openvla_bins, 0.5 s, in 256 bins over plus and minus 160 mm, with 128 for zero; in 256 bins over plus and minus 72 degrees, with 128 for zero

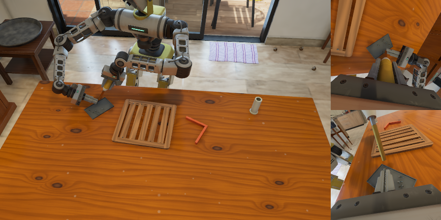R -400 -51 1487, 87 36 33, -8 78 -62, 2. L -309 -127 1377, -50 54 68, -87 -30 -40, 31. Base. Camera 1171, 0 -64 -77

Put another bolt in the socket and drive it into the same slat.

128 128 128 127 128 127 0 122 133 133 128 128 128 49 128 128 128
